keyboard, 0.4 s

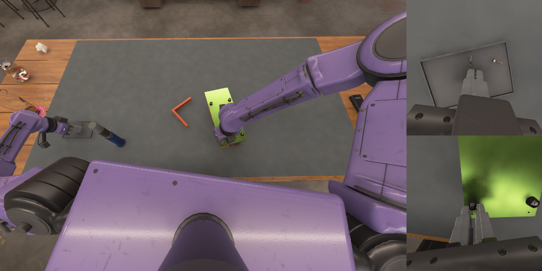R 93 632 227, 0 100 1, 93 0 38, 11. L -652 709 311, 11 95 28, 93 0 -38, 2. Base. Camera 728, 0 93 36, 100 0 0

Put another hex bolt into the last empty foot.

R> a3 r17 w3 L> x2
